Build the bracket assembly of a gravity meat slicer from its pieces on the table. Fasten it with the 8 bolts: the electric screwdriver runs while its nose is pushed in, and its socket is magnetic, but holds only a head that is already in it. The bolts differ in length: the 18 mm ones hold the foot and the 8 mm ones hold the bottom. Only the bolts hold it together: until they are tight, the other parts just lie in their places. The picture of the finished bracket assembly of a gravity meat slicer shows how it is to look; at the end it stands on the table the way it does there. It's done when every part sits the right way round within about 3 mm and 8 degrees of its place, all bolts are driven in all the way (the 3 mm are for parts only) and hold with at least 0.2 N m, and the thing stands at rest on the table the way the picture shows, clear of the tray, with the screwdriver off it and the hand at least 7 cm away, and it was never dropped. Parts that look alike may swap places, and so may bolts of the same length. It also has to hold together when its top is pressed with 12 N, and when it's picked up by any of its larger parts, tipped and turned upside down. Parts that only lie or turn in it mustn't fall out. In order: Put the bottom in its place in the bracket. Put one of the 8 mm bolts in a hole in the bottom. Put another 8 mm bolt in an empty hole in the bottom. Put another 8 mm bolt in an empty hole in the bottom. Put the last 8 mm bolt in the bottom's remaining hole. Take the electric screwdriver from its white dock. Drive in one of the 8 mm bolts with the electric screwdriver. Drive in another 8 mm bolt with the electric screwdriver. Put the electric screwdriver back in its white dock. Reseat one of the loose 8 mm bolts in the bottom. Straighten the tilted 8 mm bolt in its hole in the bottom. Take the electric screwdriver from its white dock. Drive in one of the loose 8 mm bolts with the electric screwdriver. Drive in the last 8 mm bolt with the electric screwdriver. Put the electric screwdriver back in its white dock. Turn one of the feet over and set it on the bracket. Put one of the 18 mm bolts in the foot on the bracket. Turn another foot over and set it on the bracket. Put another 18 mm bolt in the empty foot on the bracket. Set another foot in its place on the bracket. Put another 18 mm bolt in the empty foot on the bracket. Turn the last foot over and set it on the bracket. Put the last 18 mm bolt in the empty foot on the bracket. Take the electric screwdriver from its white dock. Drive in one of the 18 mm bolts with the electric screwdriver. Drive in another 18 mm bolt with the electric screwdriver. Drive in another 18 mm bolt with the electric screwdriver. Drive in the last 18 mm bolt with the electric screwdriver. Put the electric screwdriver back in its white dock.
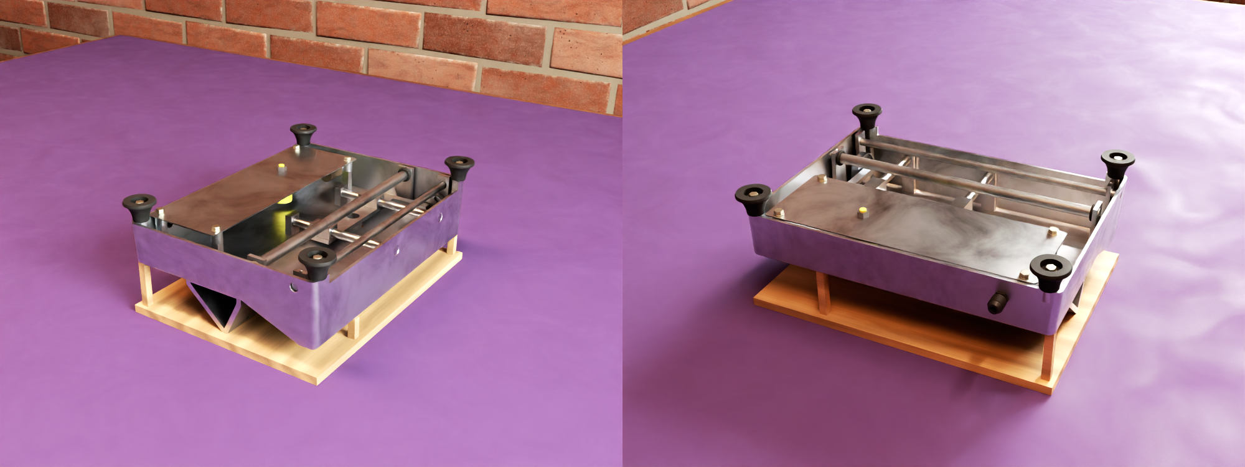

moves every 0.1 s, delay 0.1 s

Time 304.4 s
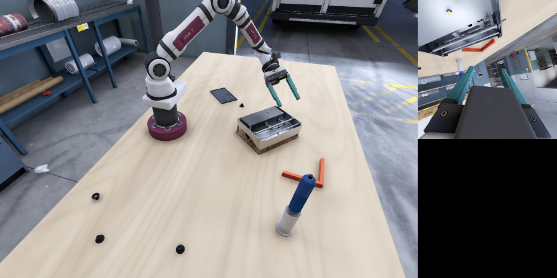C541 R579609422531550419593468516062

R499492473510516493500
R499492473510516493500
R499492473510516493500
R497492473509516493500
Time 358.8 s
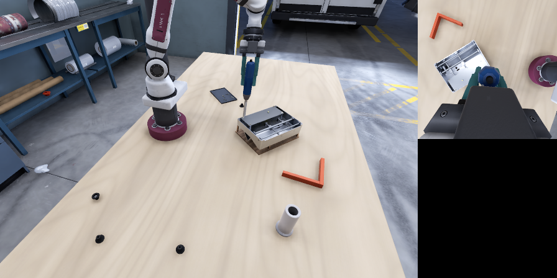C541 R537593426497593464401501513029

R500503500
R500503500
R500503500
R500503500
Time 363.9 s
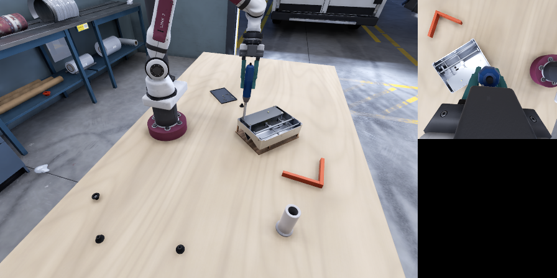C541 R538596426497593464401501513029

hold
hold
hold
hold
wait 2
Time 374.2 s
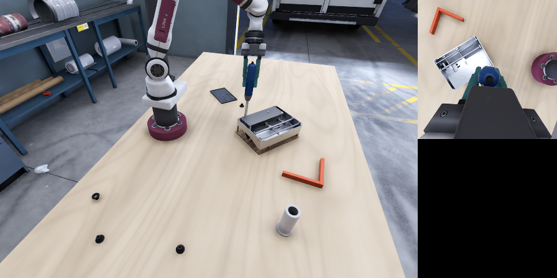C541 R540596430497593463401501512029

hold
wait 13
R499499500
hold
hold
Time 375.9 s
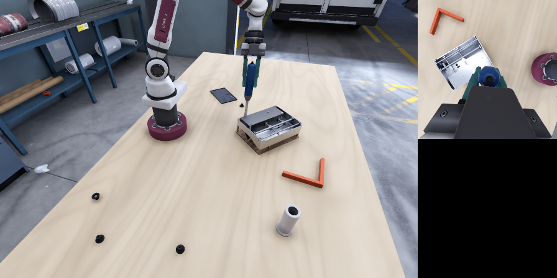C541 R540596430497593463401501512029

R499499500
hold
hold
R499499499
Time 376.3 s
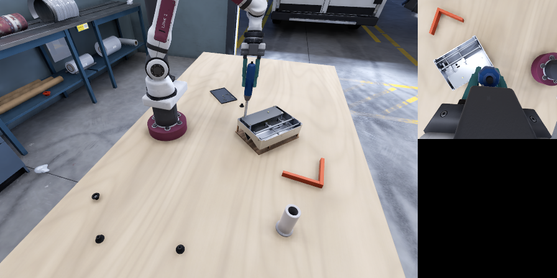C541 R539596430497593463401501512029

hold
hold
hold
R499499500
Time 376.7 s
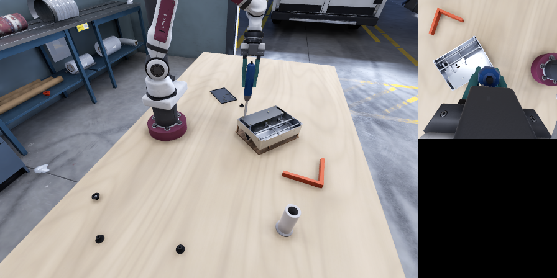C541 R539596430497593463401501512029

hold
hold
hold
hold
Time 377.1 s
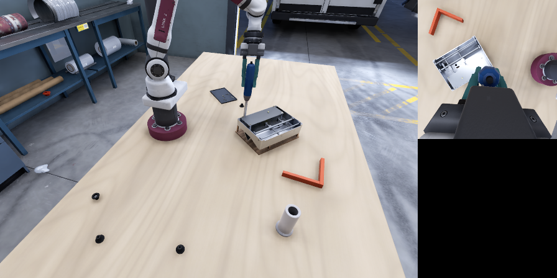C541 R539596429497593463401501512029

hold
hold
hold
hold
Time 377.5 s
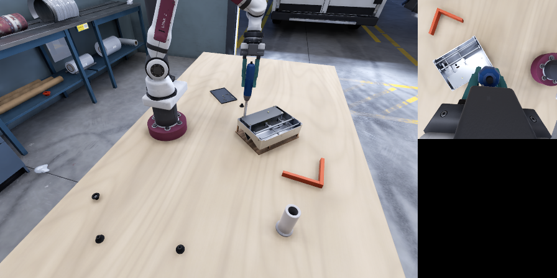C541 R539596429497593463401501512029

hold
hold
hold
hold
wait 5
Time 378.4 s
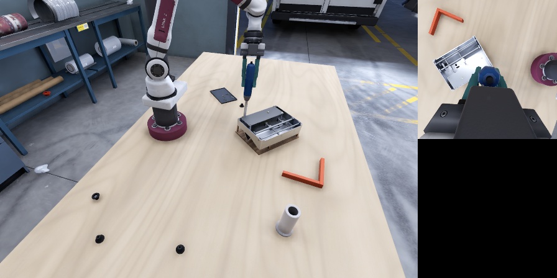C541 R539596429497593463401501512029

hold
hold
hold
hold
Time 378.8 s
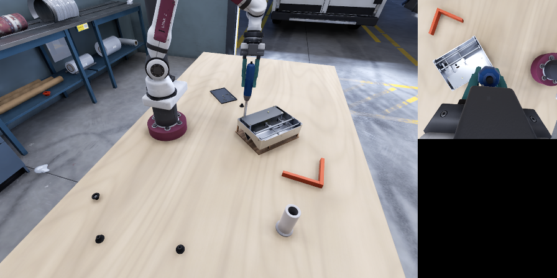C541 R539596429497593463401501512029

hold
hold
hold
hold
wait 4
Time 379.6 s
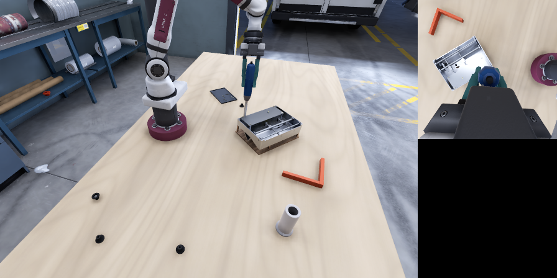C541 R539596429497593463401501512029

hold
hold
hold
hold
hold
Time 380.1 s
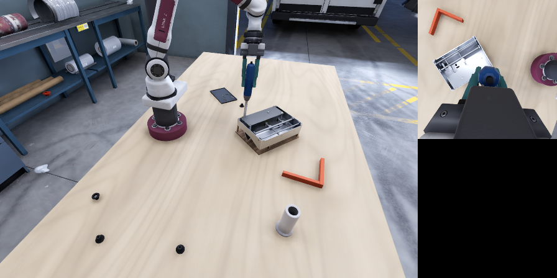C541 R539596429497593463401501512029

hold
hold
hold
hold
hold
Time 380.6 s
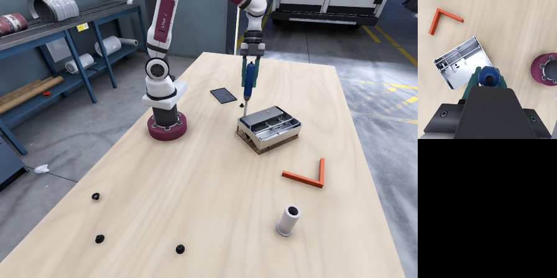C541 R539596429497593463401501512029

hold
hold
hold
hold
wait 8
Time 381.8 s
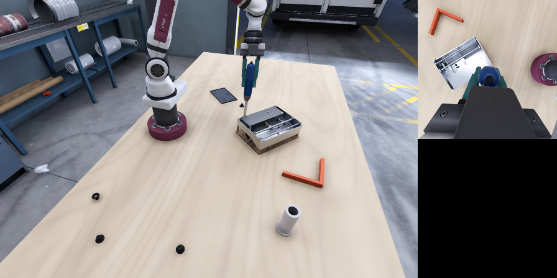C541 R539596429497593463401501512029

hold
hold
hold
hold
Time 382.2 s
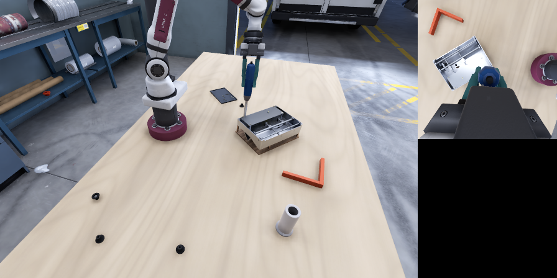C541 R539596429497593463401501512029

hold
hold
hold
hold
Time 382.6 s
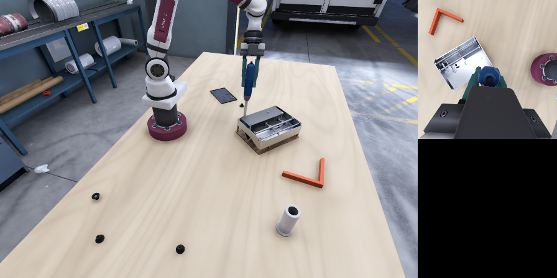C541 R539596429497593463401501512029

hold
hold
hold
hold
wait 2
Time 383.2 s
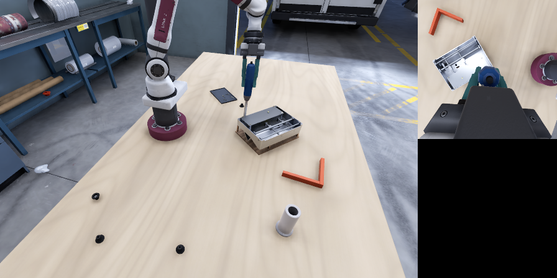C541 R539596429497593463401501512029

hold
hold
hold
hold
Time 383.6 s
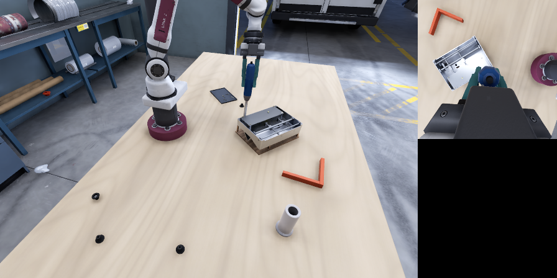C541 R539596429497593463401501512029

hold
hold
hold
hold
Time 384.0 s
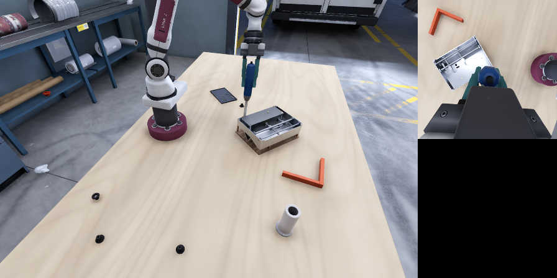C541 R539596429497593463401501512029

hold
hold
hold
hold
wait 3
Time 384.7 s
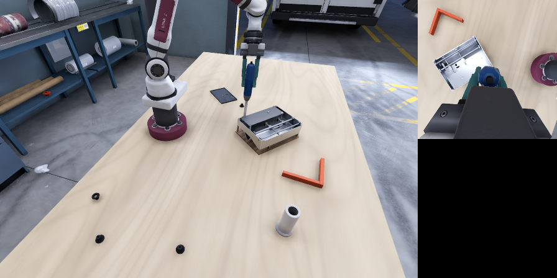C541 R539596429497593463401501512029

hold
hold
hold
hold
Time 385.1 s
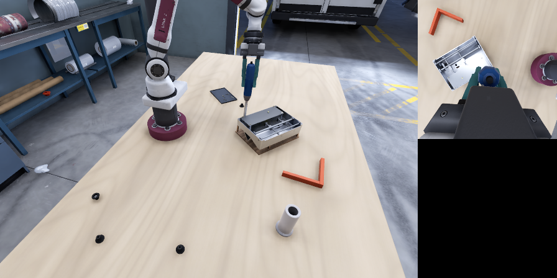C541 R539596429497593463401501512029

hold
hold
hold
hold
hold
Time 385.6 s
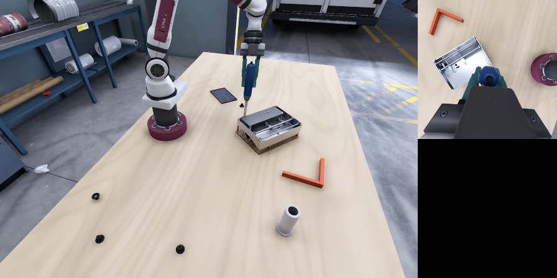C541 R539596429497593463401501512029

R500498500
R500496500
R500495500
R499493501
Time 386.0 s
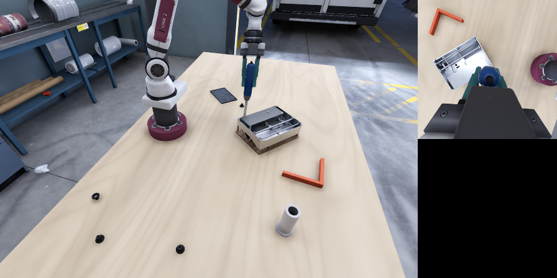C541 R539595429497593463401501512029

R500489502
R504487503500499500500
R516491507500494500500
R527496512500489500500
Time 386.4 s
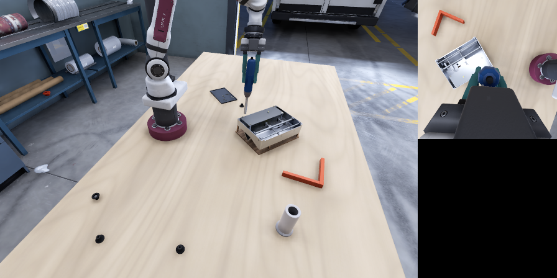C541 R539592430497593463401502511029

R537499519500485500500
R545499524500482500500
R549499526500480499500
R548499524501480499500
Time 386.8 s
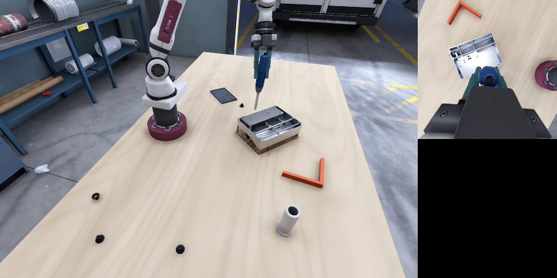C541 R556591439504593463401500488029

R540498519501483499500
R531498513500487499500
R521498509500491499500
R514499506500494499500
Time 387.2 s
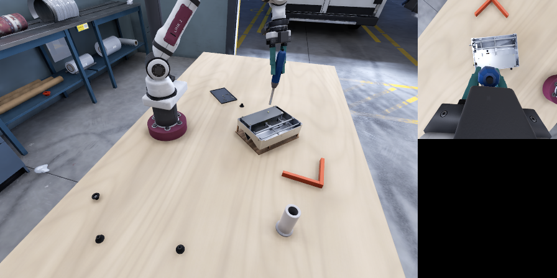C541 R570590446512593465405500469029

R509499504500496499500
R507500503500497499500
R505500503500498500500
R503500502500498500500
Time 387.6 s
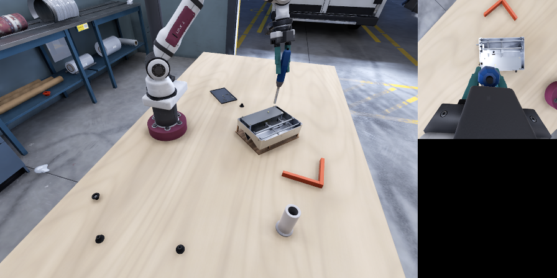C541 R575590448515593466407501463029

R502500501
R501501500
R501501500
hold
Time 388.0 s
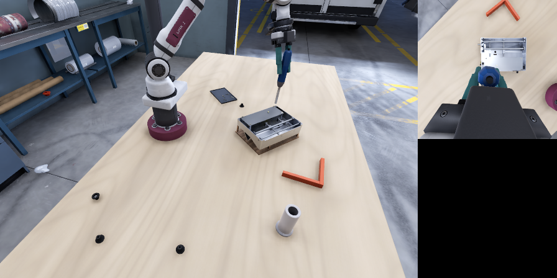C541 R576591448515593466408501461029

R500500500
hold
hold
hold
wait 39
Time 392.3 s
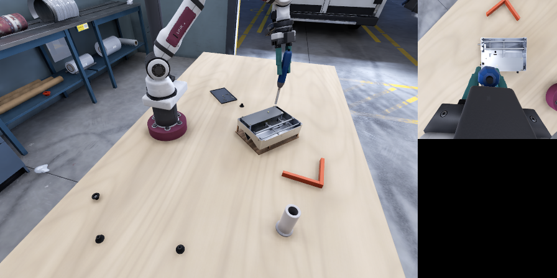C541 R576591448515593466408501461029

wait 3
R500501501
R499503503
R499505503
R499504503
R499503502
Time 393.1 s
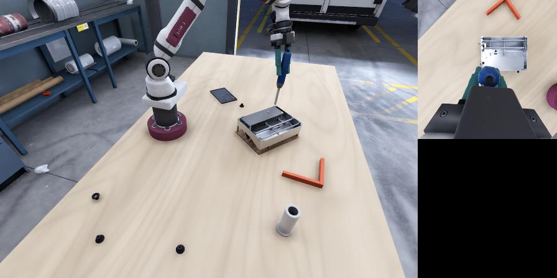C541 R576593449515593466408501461029

R499502502
R499502502
hold
hold
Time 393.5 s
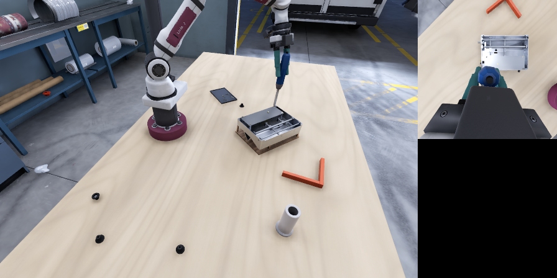C541 R575594450515593466408501461029

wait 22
R500499499
hold
hold
hold
hold
hold
hold
hold
hold
hold
hold
hold
hold
hold
hold
hold
R500500500
R500502500
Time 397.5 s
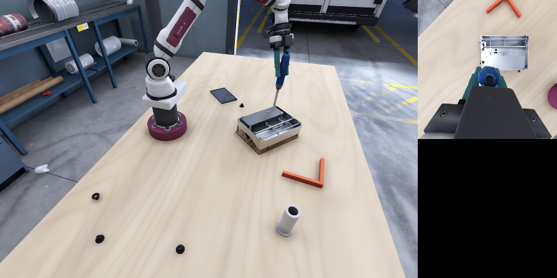C541 R575594450515593466408501461029

R500503500
R500502500
R500501500
hold
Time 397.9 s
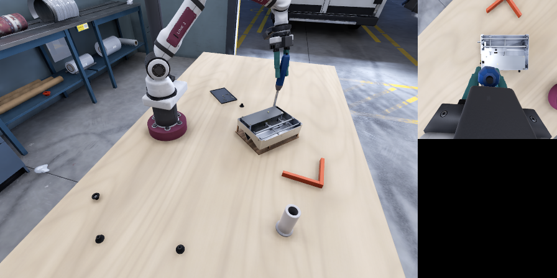C541 R575595450515593466408501461029

hold
R500500500
hold
hold
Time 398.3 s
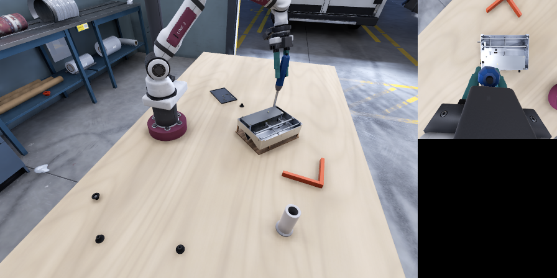C541 R575596449515593466408501461029

hold
hold
hold
hold
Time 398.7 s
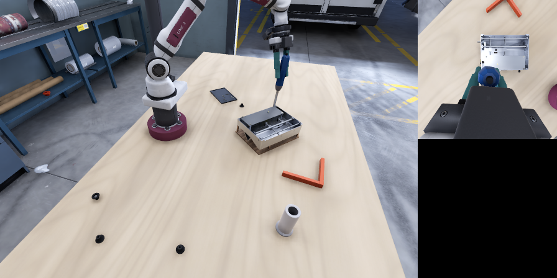C541 R575596449515593466408501461029

hold
hold
hold
hold
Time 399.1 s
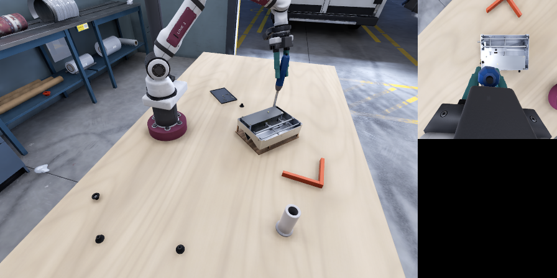C541 R575596449515593466408501461029

hold
hold
hold
hold
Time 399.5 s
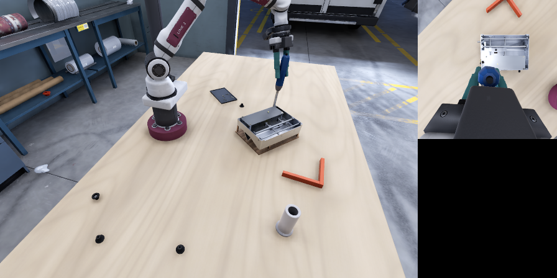C541 R575596449515593466408501461029

hold
hold
hold
hold
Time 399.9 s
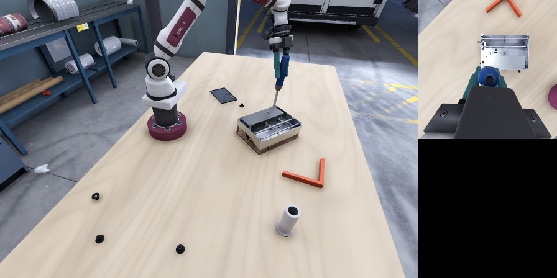C541 R575596449515593466408501461029

hold
hold
hold
hold
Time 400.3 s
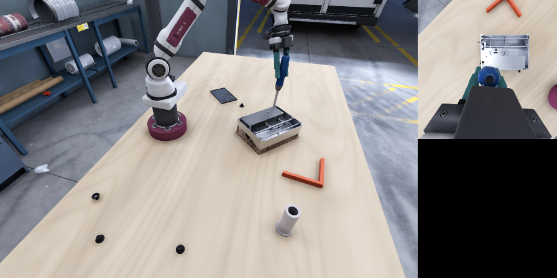C541 R575596449515593466408501461029

hold
hold
hold
hold
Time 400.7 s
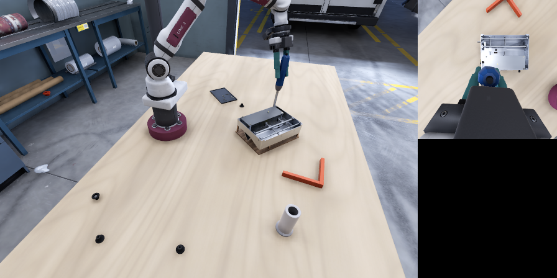C541 R575596449515593466408501461029

hold
hold
hold
hold
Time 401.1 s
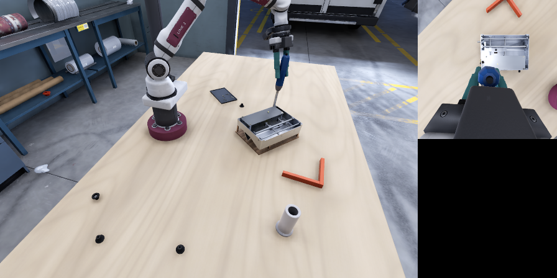C541 R575596449515593466408501461029

hold
hold
hold
R500501500
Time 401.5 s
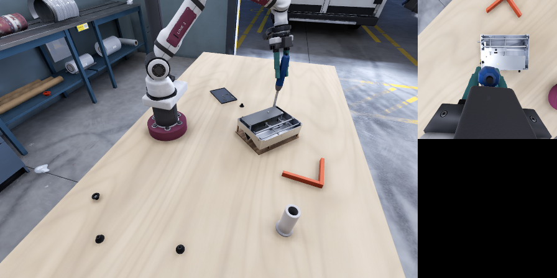C541 R575596449515593466408501461029

R500503500
R500504500
R500504500
R500504500
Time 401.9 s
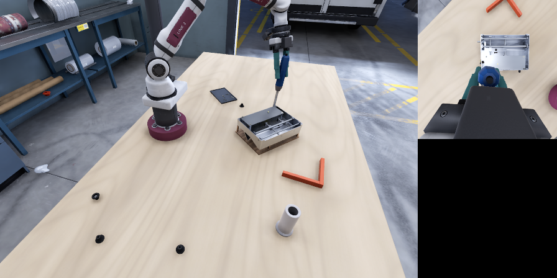C541 R575596450515593466408501461029

hold
R500504500
R500504500
R500504500
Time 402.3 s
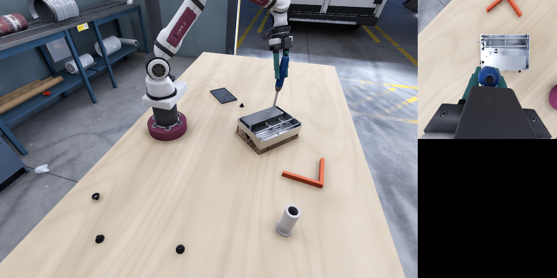C541 R575597450515593466408501461029

hold
hold
hold
hold
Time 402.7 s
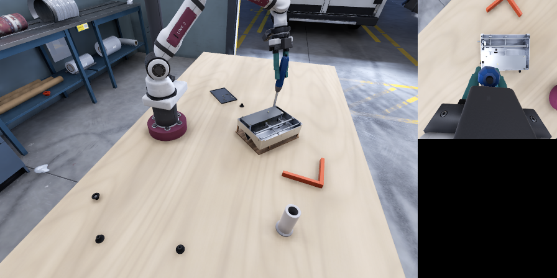C541 R575597450515593466408501461029

hold
hold
hold
hold
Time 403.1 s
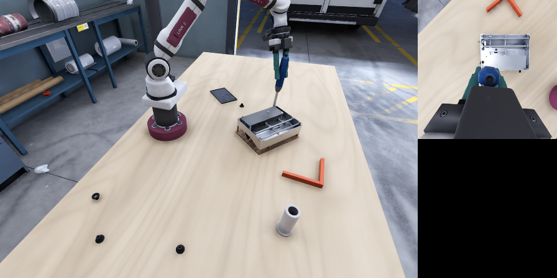C541 R575597450515593466408501461029

hold
hold
R500504500
hold
